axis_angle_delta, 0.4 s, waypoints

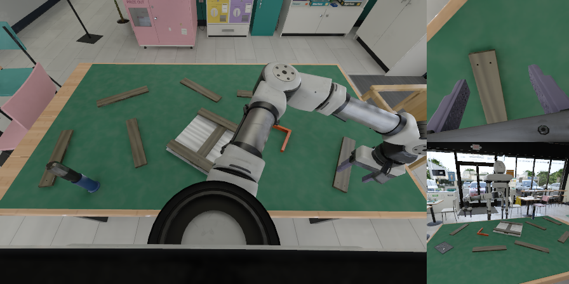R 457 -485 127, 0 1 -100, 45 89 1, 72. Base. Camera 239 0 672, 53 0 -85, 1 -100 0

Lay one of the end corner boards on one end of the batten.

position: 0.2 -3.5 -5.6; rotation: -0.18 0.03 -0.98 3.2
